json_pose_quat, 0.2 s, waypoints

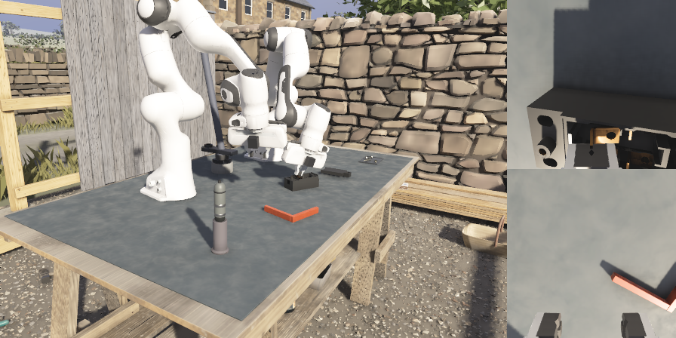R 378 -288 192, -6 25 -97, 97 26 1, 40. L 398 -4 63, -24 -16 -96, 44 86 -25, 0. Camera 1057 -1378 490, -52 81 -27, 84 54 2
{"right": {"position": [0.378, -0.288, 0.192], "rotation": [0.099, -0.603, -0.787, -0.080], "gripper": 0.040}, "left": {"position": [0.398, -0.004, 0.063], "rotation": [0.099, -0.242, -0.959, 0.106], "gripper": 0.000}}

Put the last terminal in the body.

{"right": {"position": [0.378, -0.288, 0.191]}, "left": {"position": [0.398, -0.004, 0.056], "rotation": [0.098, -0.242, -0.959, 0.107]}}
